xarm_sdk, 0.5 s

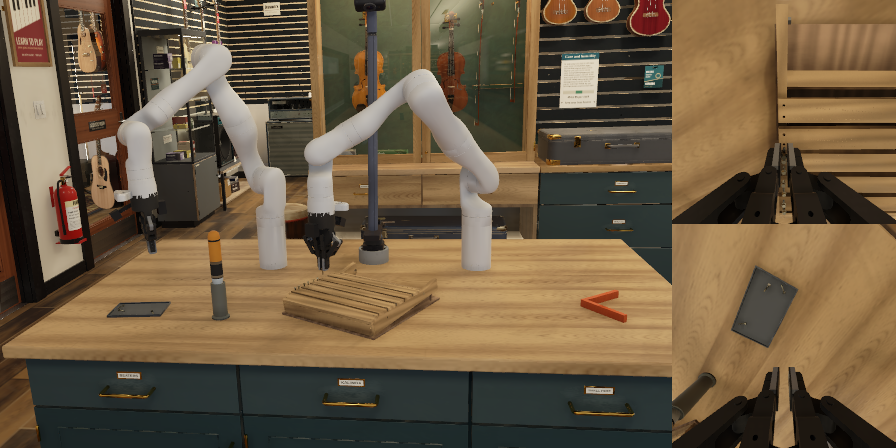R 393 -592 170, 0 4 -100, -84 -55 -2, 10. L 342 -112 105, 1 0 -100, 50 87 0, 6. Camera 2002 176 633, -96 -14 -24, -14 99 -4
right.set_servo_cartesian([393.2, -592.2, 170.0, -178.6, 2.0, -56.9])
right.set_gripper_position(99)
left.set_servo_cartesian([342.0, -112.2, 105.4, 180.0, 0.3, 150.0])
left.set_gripper_position(59)

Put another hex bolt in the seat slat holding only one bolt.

right.set_servo_cartesian([436.4, -622.2, 123.9, -180.0, 0.5, -78.5])
left.set_servo_cartesian([342.0, -112.2, 105.3, 180.0, 0.3, 150.0])
left.set_gripper_position(33)
